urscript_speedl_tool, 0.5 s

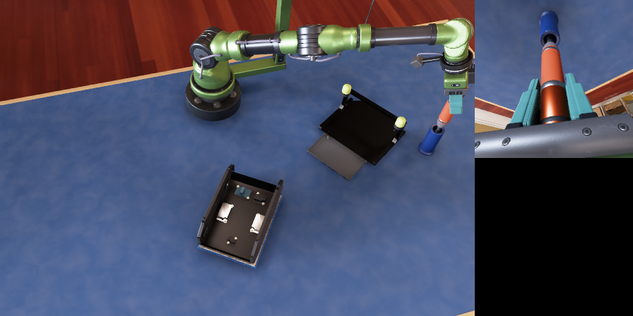R 555 882 785, 34 94 -11, 29 0 96, 34. Camera 1086, 0 82 57, 100 0 0

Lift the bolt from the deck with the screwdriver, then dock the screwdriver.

speedl(in_tool([0.015, 0.001, 0.039, 0.00, 0.00, 0.00]), a=5)
rq_move(189)
